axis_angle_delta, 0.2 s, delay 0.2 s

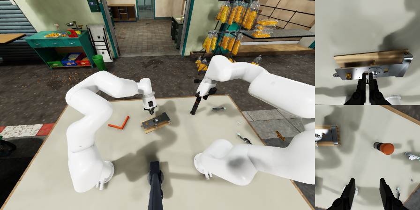R 399 -350 289, 0 0 -100, 37 -93 0, 52. L 453 4 101, -31 -12 -94, 27 -96 3, 6. Camera -83 -6 805, 65 -5 -76, -8 -100 0

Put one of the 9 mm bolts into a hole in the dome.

right position: 0.0 0.0 0.0
left position: -0.2 -3.1 -2.7; rotation: 0.80 -0.32 0.51 4.8; gripper: 0.4
